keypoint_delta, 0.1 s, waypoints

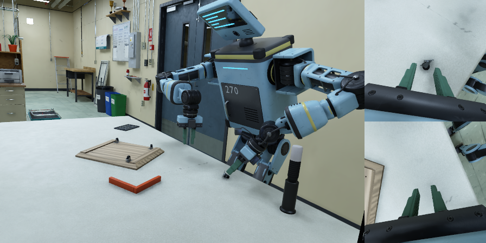R 50 343 1200, 1 100 1, 97 -1 23, 26. L 217 379 967, -53 82 21, 48 8 88, 39. Base. Camera 419, 1 20 98, 100 -6 0

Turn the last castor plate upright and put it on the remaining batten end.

R500501500500499500500499500 L492512504 B499501500
